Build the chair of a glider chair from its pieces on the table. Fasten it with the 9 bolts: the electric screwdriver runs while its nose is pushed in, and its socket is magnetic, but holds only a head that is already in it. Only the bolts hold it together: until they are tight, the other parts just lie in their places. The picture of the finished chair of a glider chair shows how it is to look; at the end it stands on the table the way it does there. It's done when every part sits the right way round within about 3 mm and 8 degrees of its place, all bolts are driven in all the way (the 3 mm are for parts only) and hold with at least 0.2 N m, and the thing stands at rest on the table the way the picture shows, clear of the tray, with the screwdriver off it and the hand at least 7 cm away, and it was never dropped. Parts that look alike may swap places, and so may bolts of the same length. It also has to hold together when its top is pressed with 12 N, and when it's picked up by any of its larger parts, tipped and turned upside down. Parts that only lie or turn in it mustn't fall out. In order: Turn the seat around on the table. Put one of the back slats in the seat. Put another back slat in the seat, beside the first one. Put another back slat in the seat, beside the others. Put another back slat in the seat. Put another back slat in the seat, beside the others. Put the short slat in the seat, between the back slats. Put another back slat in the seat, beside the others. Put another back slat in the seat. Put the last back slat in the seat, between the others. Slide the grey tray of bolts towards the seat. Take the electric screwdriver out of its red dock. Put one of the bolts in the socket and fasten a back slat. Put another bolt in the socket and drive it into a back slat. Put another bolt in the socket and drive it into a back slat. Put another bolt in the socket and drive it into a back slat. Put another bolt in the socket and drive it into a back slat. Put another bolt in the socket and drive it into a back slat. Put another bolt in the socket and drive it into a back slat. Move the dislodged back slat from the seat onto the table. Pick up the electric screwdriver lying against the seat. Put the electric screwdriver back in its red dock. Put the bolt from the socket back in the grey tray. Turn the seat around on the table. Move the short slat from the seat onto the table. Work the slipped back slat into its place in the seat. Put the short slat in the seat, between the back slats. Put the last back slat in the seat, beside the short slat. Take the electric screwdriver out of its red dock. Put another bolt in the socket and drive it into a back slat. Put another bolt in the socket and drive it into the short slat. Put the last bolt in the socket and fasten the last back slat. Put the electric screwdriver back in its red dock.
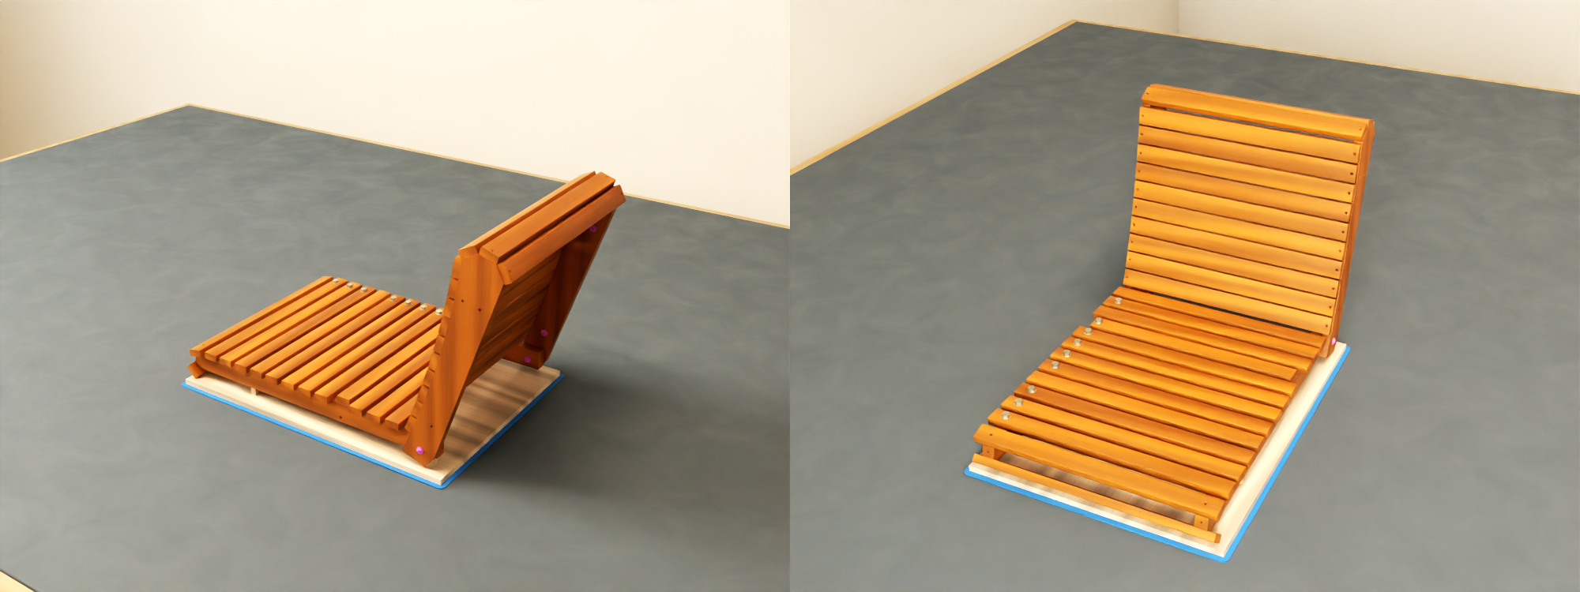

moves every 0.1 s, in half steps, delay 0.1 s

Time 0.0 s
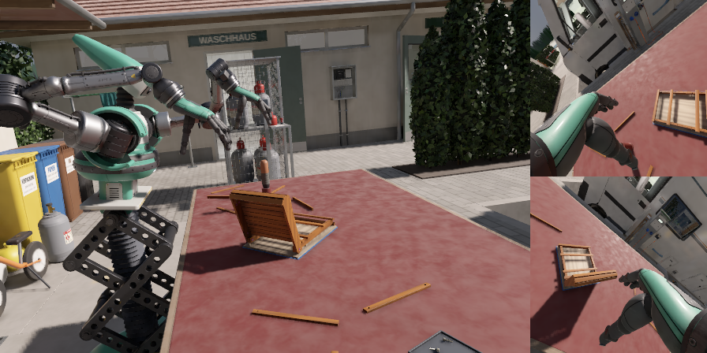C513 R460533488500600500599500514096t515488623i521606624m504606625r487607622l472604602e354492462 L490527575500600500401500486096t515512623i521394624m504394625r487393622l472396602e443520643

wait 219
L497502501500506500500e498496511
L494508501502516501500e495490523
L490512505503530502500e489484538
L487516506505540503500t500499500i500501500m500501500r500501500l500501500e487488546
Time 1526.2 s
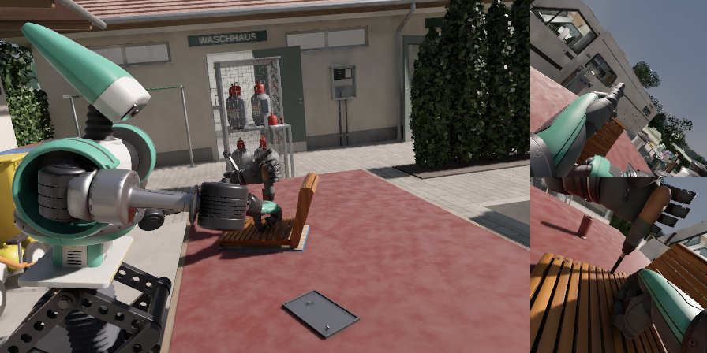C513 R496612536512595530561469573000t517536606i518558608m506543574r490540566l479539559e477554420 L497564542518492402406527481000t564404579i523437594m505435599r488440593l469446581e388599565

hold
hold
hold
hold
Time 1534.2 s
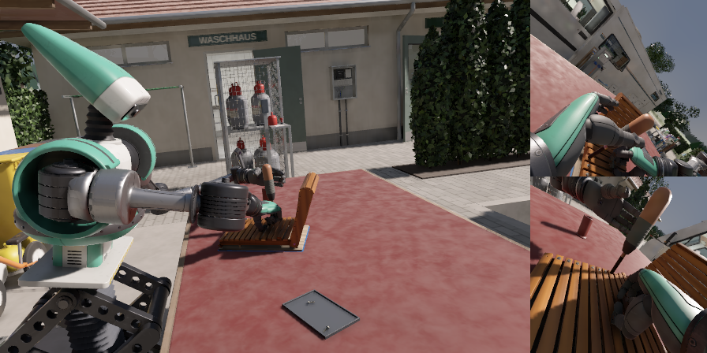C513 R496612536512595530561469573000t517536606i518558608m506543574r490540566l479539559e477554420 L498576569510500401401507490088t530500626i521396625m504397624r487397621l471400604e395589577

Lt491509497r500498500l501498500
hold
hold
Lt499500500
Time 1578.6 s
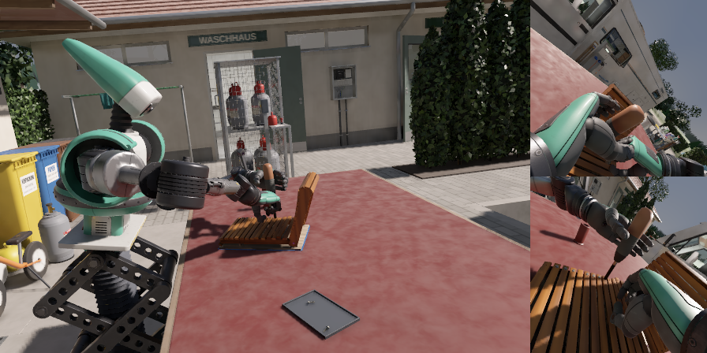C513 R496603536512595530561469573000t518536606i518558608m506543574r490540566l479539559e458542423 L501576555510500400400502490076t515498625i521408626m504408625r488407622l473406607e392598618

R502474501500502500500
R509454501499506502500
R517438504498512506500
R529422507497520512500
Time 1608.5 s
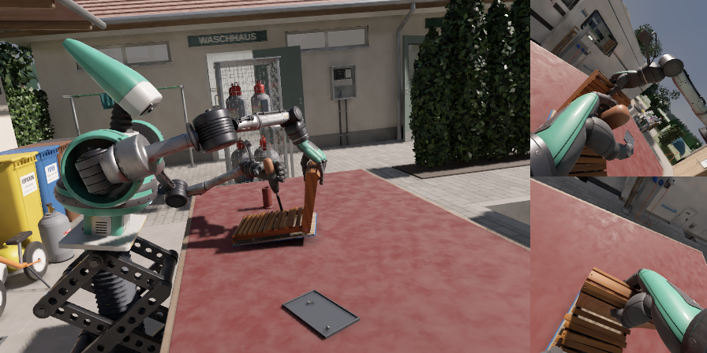C513 R535575545477596516594526477000t513531624i521548621m506545622r488550620l472585610e470521475 L500568556490499401401506510066t515493625i521412625m504413625r488412621l473409609e400596618

hold
hold
hold
hold
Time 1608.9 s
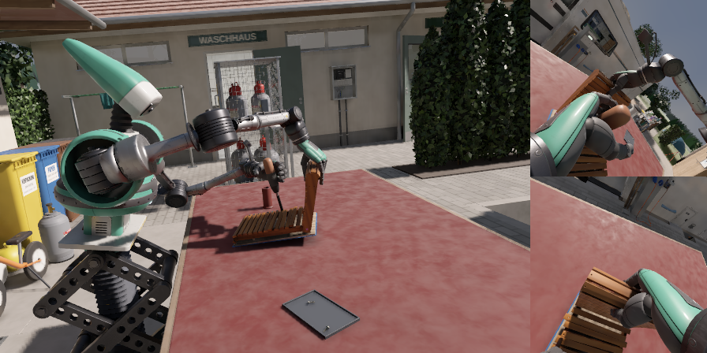C513 R535575545477596516594526477000t513532624i521547621m506545622r488549619l472585610e470521475 L500568556490499401401506510066t515493625i521412625m504413625r488412621l473409609e400596618

hold
hold
hold
hold
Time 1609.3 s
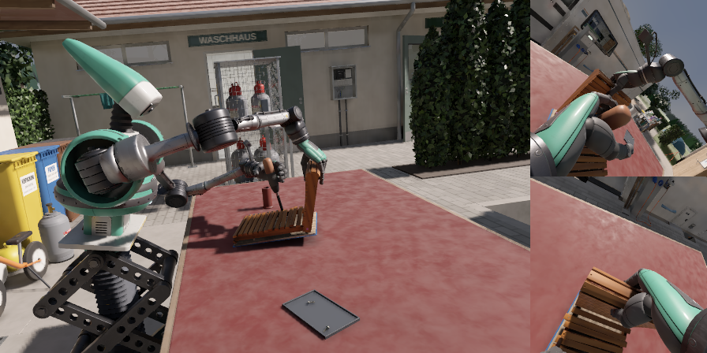C513 R535575545477596516594526477000t513532624i520545620m506545622r488549619l472585610e470521475 L500568556490499401401506510066t515493625i521412625m504413625r488412621l473409609e400596618

hold
hold
Rt509547474
Rt509547474
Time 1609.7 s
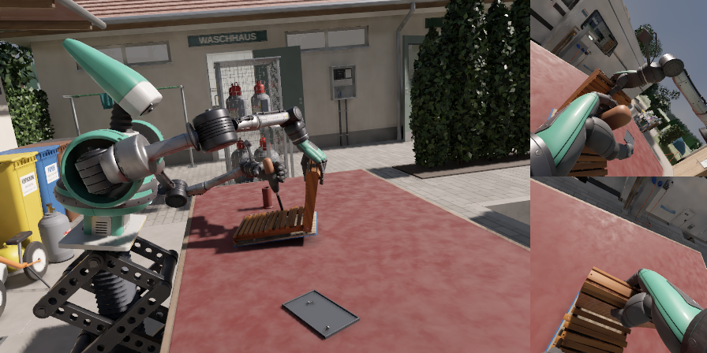C513 R535575545478596516594525477000t512532624i520544620m506545622r488549619l473585610e470521475 L500568556490499400401506510066t515493625i521412625m504413625r488412621l473409609e400596618

hold
Rr500499500
hold
hold
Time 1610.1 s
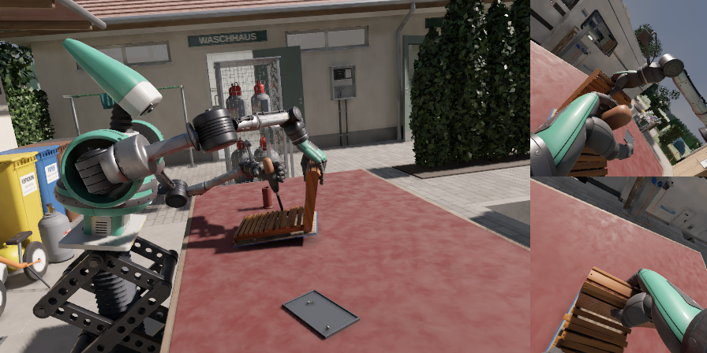C513 R535575545478596516594525477000t512532624i520544620m506545622r488549619l473585609e470521475 L500568556490499400401506510066t515493625i521412625m504413625r488412621l472409609e400596618

hold
Rm499494497
Ri499490495r500498500
hold
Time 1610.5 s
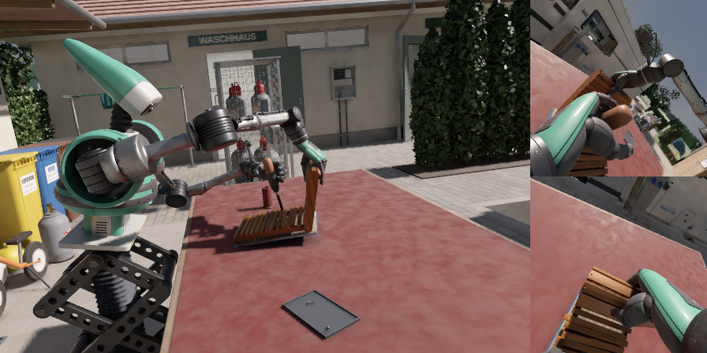C513 R535575545478596516594525477000t512532624i520543620m506545622r488549620l473585610e470521475 L500568556490499401401506510066t515493625i521412625m504413625r488412621l473409609e400596618

hold
Rr501497499
hold
hold
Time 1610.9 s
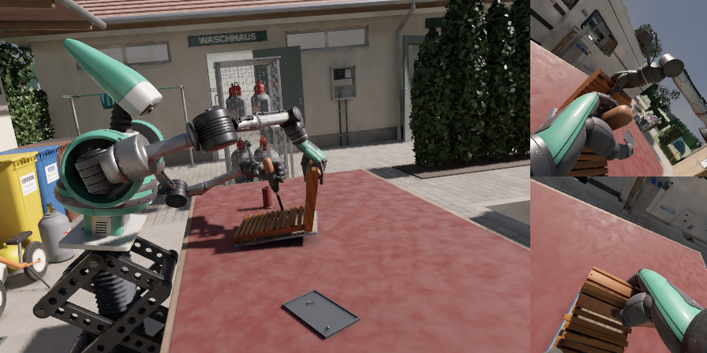C513 R535575545478596516594525477000t512531624i520543620m506544621r488548620l473586609e470521475 L500568556490499401401506510066t515493625i521412625m504413625r488412621l473409609e400596618

Rr500498499
hold
hold
hold
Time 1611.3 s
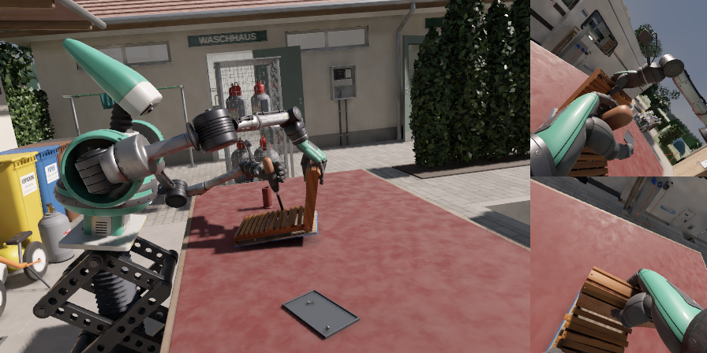C513 R535575545478596516594525477000t512532624i520543620m506545622r488548620l473585610e470521475 L500568556490499400401506510066t515493625i521412625m504413625r488412621l473409609e400596618

hold
hold
hold
hold
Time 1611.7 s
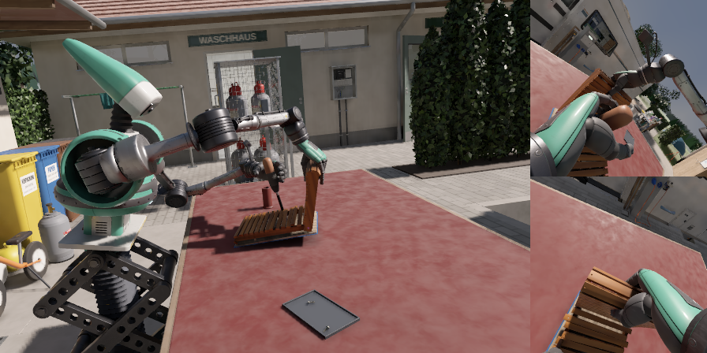C513 R535575545478596516594525477000t512532624i520543619m506544621r488548620l473585610e470521475 L500568556490499400401506510066t515493625i521412625m504413625r488412621l472409609e400596618

hold
hold
Rm499494497
hold
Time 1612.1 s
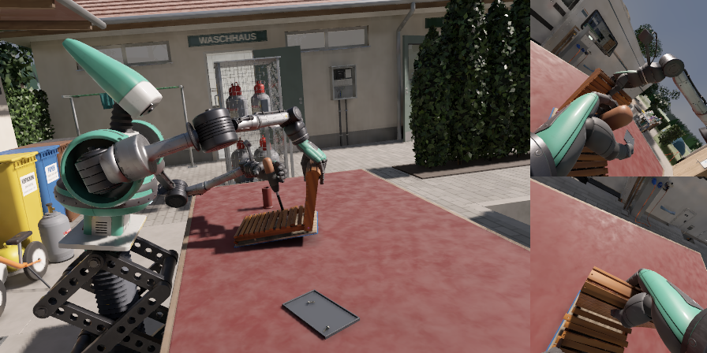C513 R535575545478596515594525477000t512531624i521543620m506544622r488548620l473586609e470521475 L500568556490499400401506510066t515493625i521412625m504413625r488412621l473409609e400596618

hold
Rm499493496
hold
Rt509548474m499495497
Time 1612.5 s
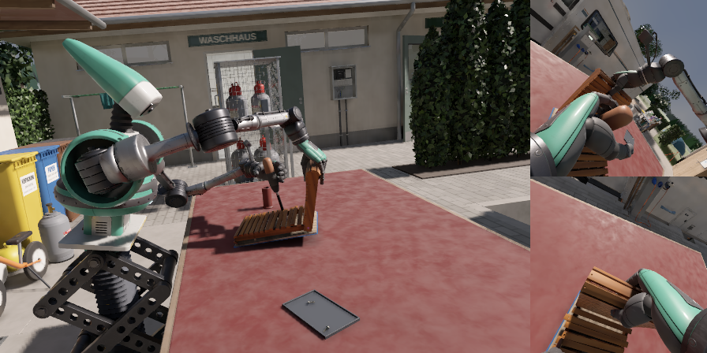C513 R535575545478596516594525477000t512531625i521543620m506544622r488548620l473586609e470521475 L500568556490499400401506510066t515493625i521412625m504413625r488412621l472409609e400596618

Rm499495498
hold
Rm500493497
hold
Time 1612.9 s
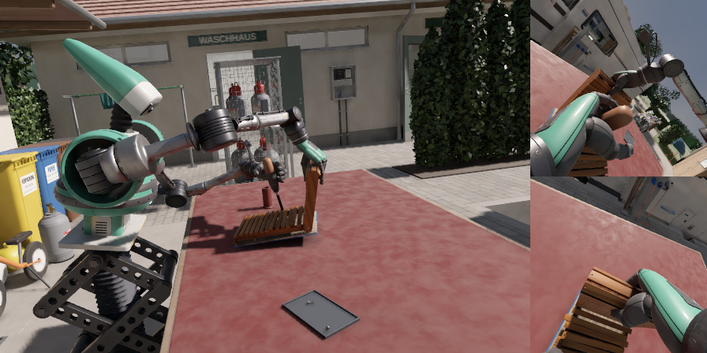C513 R535575545478596516594525477000t512532625i520543620m506544622r488548620l473585609e470521475 L500568556490499400401505510066t515493625i521412625m504413625r488412621l472409609e400596618

Rm500493496
Rt510548474i499490495
hold
hold
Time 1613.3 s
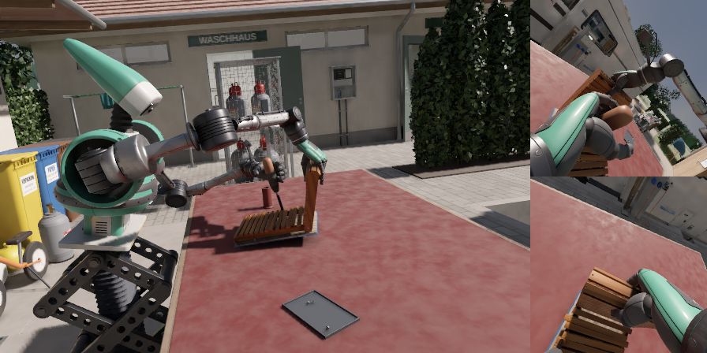C513 R535575545478596516594525477000t512532625i520543620m504543621r487549620l472586610e470521475 L500568556490499400401506510066t515493625i521412625m504413625r488412621l472409609e400596618

Rt509549473i499489495m501496498
Rt509550473
Rm501495498
hold
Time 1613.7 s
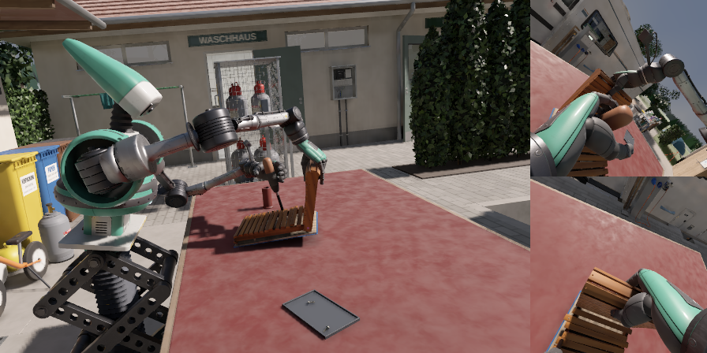C513 R535575545478596516594525477000t512531625i520543620m504543621r487549620l472586609e470521475 L500568556490499400401505510066t515493625i521412625m504413625r488412621l472410609e400596618

Ri499489494m501494497
hold
hold
Rm500495498
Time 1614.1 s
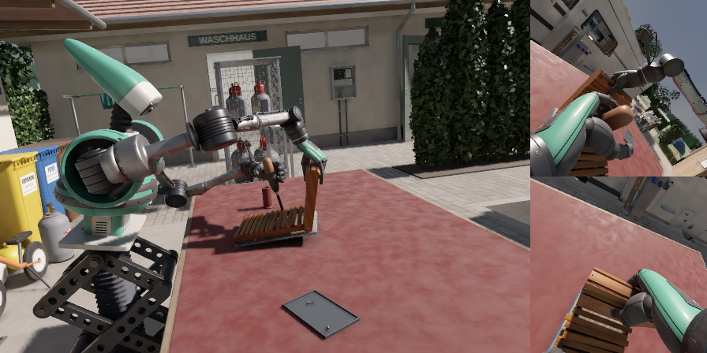C513 R535575545478596515594525477000t512531625i520543621m505543621r488548620l473585610e470521476 L500568556490499400401505510066t515493625i521412625m504413625r488412621l472410609e400596618

Rm500496498
hold
Rm500494498
hold
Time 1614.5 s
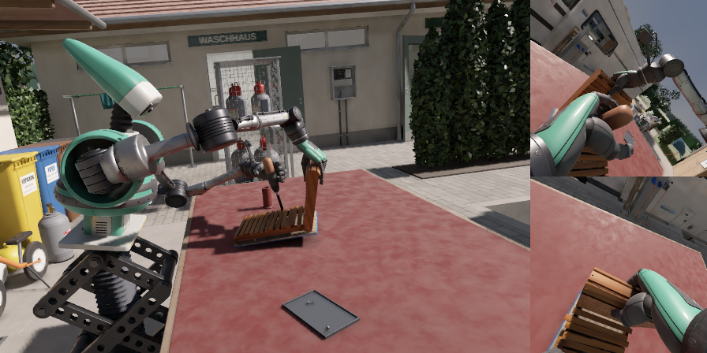C513 R535575545478596516594525477000t512531625i520543620m505543621r488548620l473585610e470521475 L500568556490499400401505510066t515493625i521412625m504413625r488412621l472409609e400596618

hold
hold
hold
hold
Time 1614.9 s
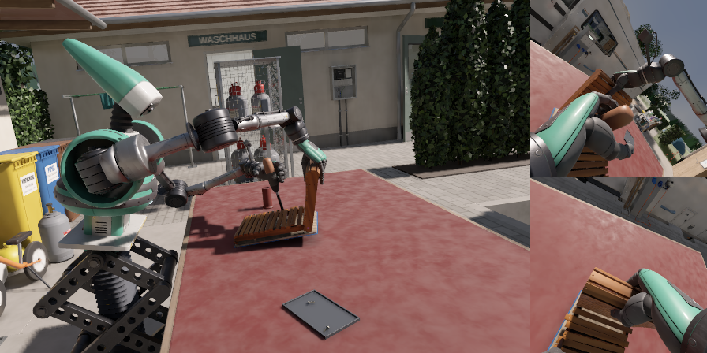C513 R535575545478596516594525477000t512531625i520543620m505542621r488548620l473586609e470521475 L500568556490499400401505510066t515493625i521412625m504413625r488412621l472410609e400596618

hold
hold
Rm500494497
hold
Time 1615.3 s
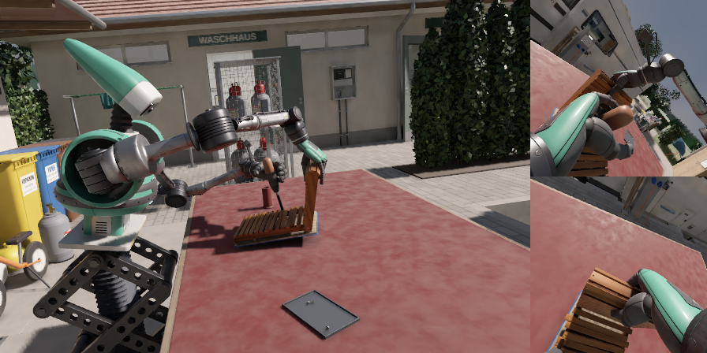C513 R535575545478596516594525477000t512531625i520543620m505543621r488547620l473585610e470521475 L500568556490499400401505510066t515493625i521412625m504413625r488412621l472410609e400596618

hold
hold
hold
hold
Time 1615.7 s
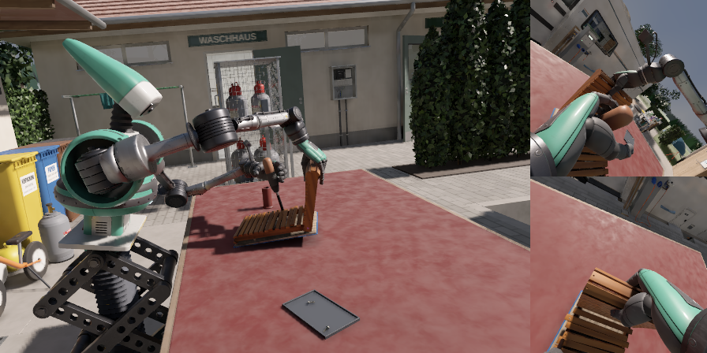C513 R535575545478596516594525477000t512531625i520543620m505543621r488547620l473585610e470521475 L500568556490499400401505510066t515493625i521412625m504413625r488412621l472410609e400596618

Rm500495498
hold
hold
hold
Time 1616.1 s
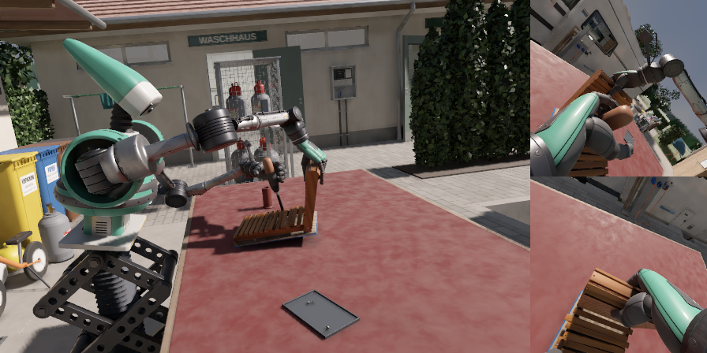C513 R535575545478596516594525477000t512531625i520543620m504543621r488547620l473585610e470521475 L500568556490499400401505510066t515493625i521412625m504413625r488412621l472410609e400596618

hold
hold
hold
hold
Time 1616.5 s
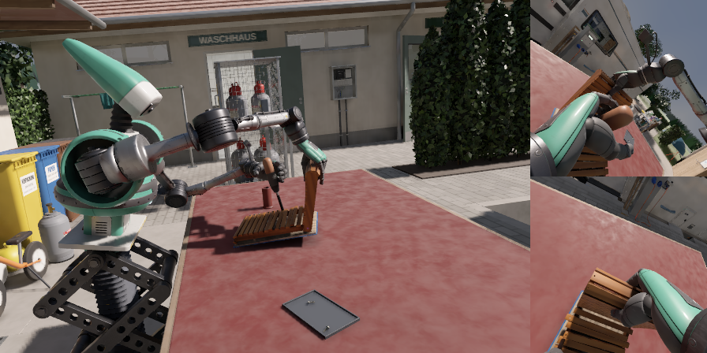C513 R535575545478596516594525476000t511531625i520543620m504543621r488548620l473585610e470521475 L500568556490499400401505510066t515493625i521412625m504413625r488412621l472410609e400596618

hold
Rm501494497
hold
Rm501494497
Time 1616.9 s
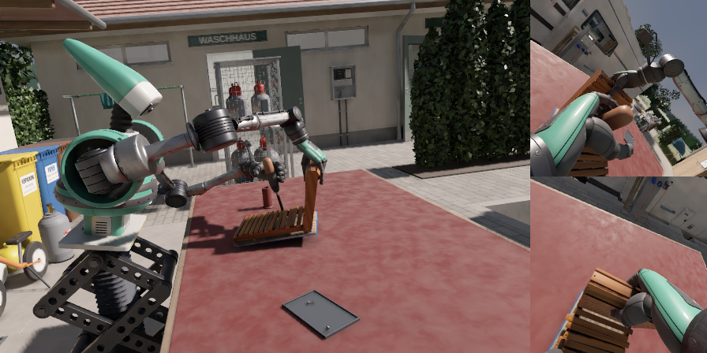C513 R535575545478596516594525477000t512531625i520543620m504543621r488548620l473585609e470521475 L500568556490499400401505510066t515493625i521412625m504413625r488412621l472410609e400596618

hold
Rm500496498
Rm500494497
hold
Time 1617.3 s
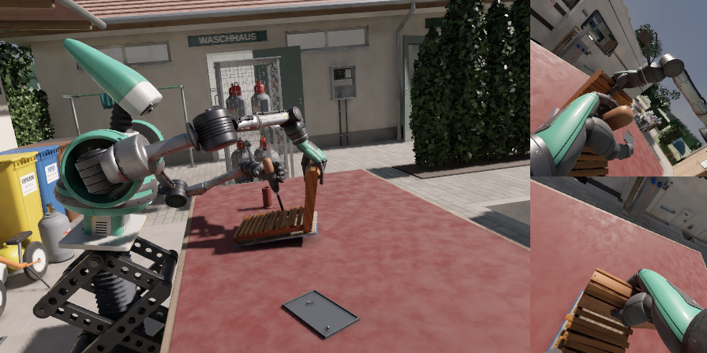C513 R535575545478596516594525477000t512531625i520543620m505543621r488547620l473585610e470521475 L500568556490499400401505510066t515493625i521412625m504413625r488412621l472410609e400596618

hold
hold
hold
Rm499496498
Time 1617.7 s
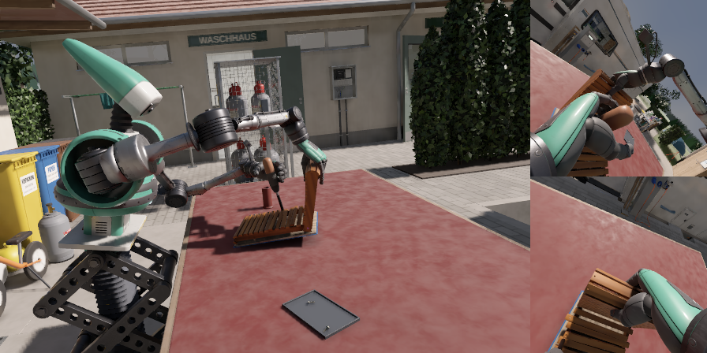C513 R535575545478596516594525477000t512531625i520543620m506542621r488547620l473585610e470521475 L500568556490499400401505510066t515493625i521412625m504413625r488412621l472410609e400596618

Rm500494498
hold
hold
Rm502491494
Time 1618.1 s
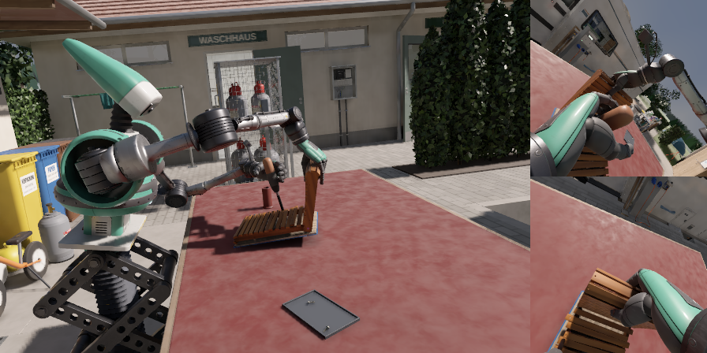C513 R535575545478596516594525477000t512532625i520543620m504545623r488547620l473585610e470521475 L500568556490499400401505510066t515493625i521412625m504413625r488412621l472410609e400596618

Rm502492495
Ri499489494
Ri499487493
Rm500491494
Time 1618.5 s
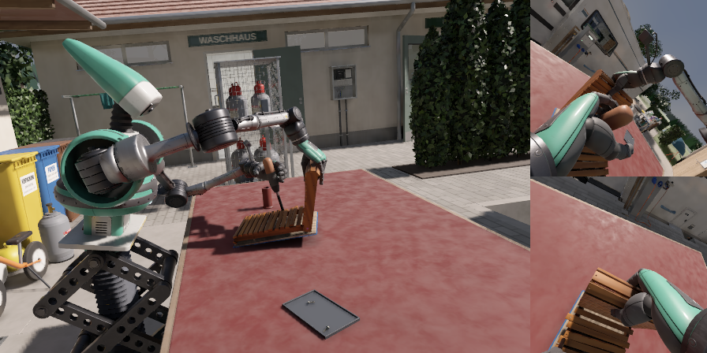C513 R535575545478596516594525477000t512532625i520543621m505545624r488547620l473584610e470521475 L500568556490499400401505510066t515493625i521412625m504413625r488412621l472410609e400596618

Ri499489494m500492495
hold
hold
Ri499488494m501493496
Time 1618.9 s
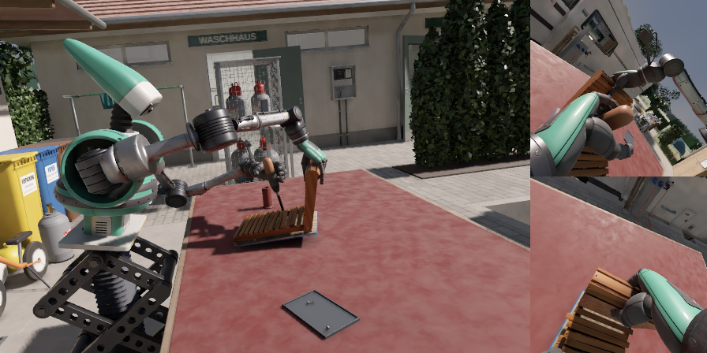C513 R535575545478596516594525477000t512532625i520543620m504544622r488548620l473586609e470521475 L500568556490499400401505510066t515493625i521412625m504413625r488412621l472409609e400596618

Rm501494496
Rm501492496
Rm501494495
Rm501492496
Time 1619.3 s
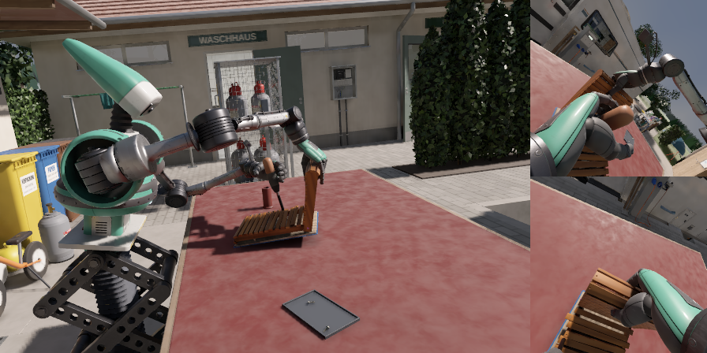C513 R535575545478596516594525477000t512532625i520544621m504545623r488548620l473585610e470521475 L500568556490499400401506510066t515493625i521412625m504413625r488412621l472409609e400596618

hold
hold
Ri499487493
Ri499486492m500490494
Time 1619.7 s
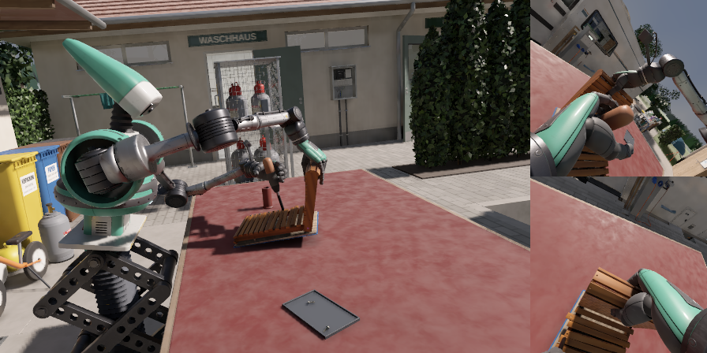C513 R535575545478596516594526477000t512533625i520544621m505546623r488547619l473585610e470521475 L500568556490499400401505510066t515493625i521412625m504413625r488412621l472409609e400596618

Ri499488493m500491495
Ri499487493
Rm500491495
hold
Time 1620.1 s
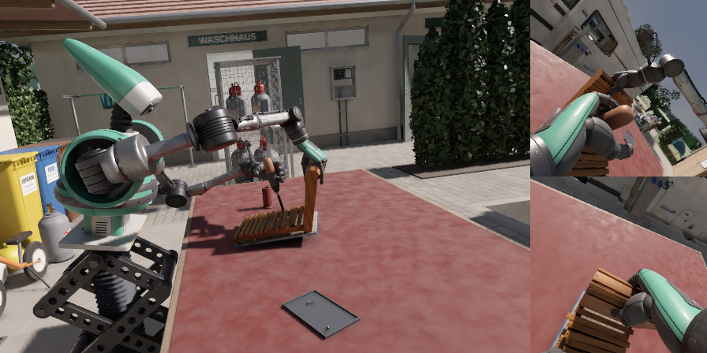C513 R535575545478596516594526477000t512532625i520544621m506545623r488548620l473585610e470521475 L500568556490499400401505510066t515493625i521412625m504413625r488412621l472409609e400596618

hold
Rm501493495
Rm501491495
R502502501 L502498501
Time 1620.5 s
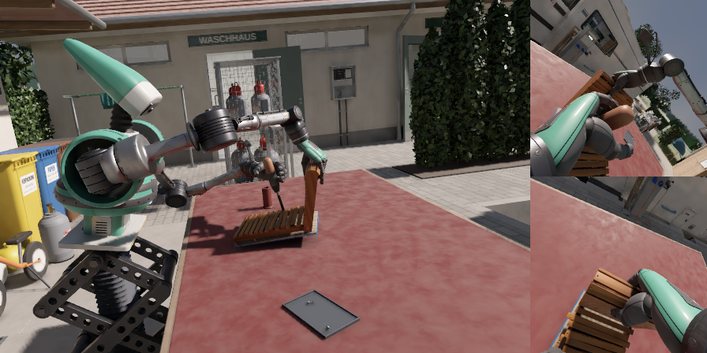C513 R535575545478596516594526477000t512533625i520544621m504545623r488547620l473585610e470521475 L500568556490499400401505510066t515493625i521412625m504413625r488412621l472409609e400596618

R508508498501502496500r501497499 L506498506501496498500
R513516499501502498500 L512496510502494497500
R513518499501502498500 L512496510502494497500
R512514500499502497500 L511496509499494497500
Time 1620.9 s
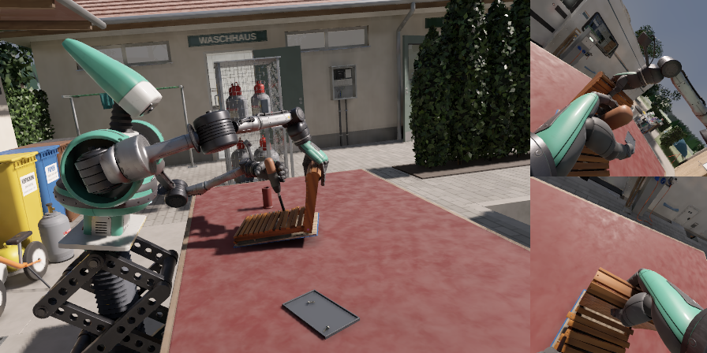C513 R536576545475595516593528478000t513532625i520545621m505545623r488547620l473585609e470523476 L501568557492500400401506508066t515493625i521412625m504413625r488412621l472410609e401596618

R509512501499502497500 L509498508499494497500
R509512501499502497500 L510498507501494498500
R509512501499502497500 L512496508502496497500
R510512499501502498500m500493495 L512498508501496498500
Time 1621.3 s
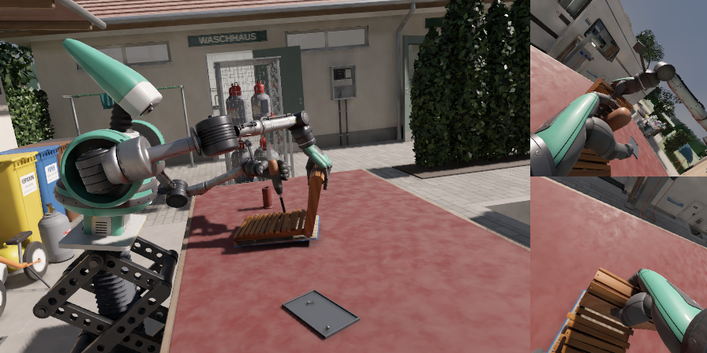C513 R538579545472594517592532477000t513532625i520545622m505545624r488547620l473585610e470526479 L503567559496501400400508504066t515493625i521412625m504413625r488412621l472410609e401596618

R510512499501502498500m500492495 L510500507501496498500
R510512499499502497500 L509500504
R509510501499502497500 L509500501502498501500
R509510501499500497500m500494496 L509502501
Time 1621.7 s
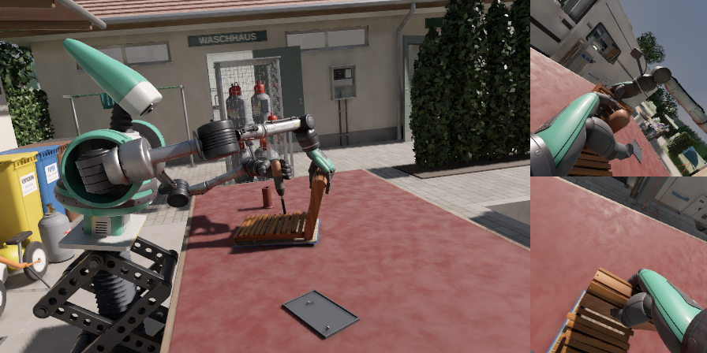C513 R540582544468593519591536477000t513532625i520544621m506544622r488547620l473585610e470528482 L506567560498502400400509502066t515493625i521412625m504413625r488412621l472410609e402596618

R507510500499500497500m500492495 L507504500501498503500
R507508500m501491495 L506504499501498503500
R507506500498500496500i499486492 L504502498
R506506502i499487493 L503500499501500503500
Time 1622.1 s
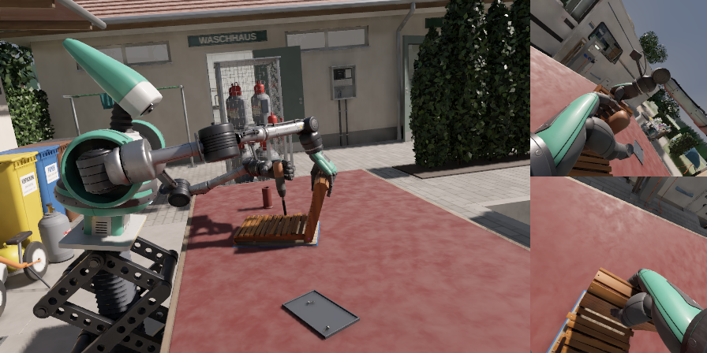C513 R541584544465592519590539478000t513532625i520544621m503544623r488548620l473585610e469530484 L508568560499502400400507501066t515493625i521412625m504413625r488412621l472410609e403595618

R505504503499502494500m502495496 L502500501
Rm502492495
Rm502493496
R504504501
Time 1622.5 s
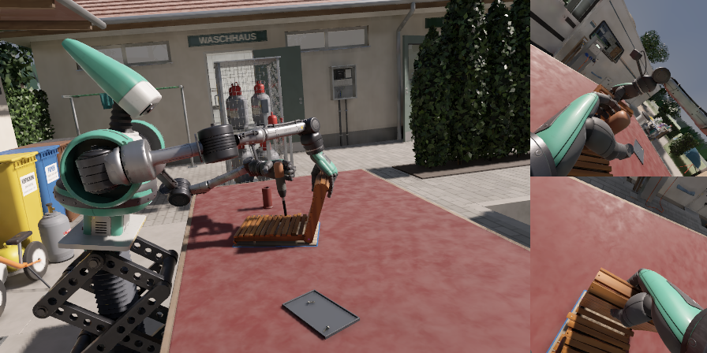C513 R541585544465592519589539478000t513532625i520545621m504544623r488549620l472585610e469531486 L508569560499502400400506501066t515493625i521412625m504413625r488412621l472410609e404595618

hold
hold
hold
hold
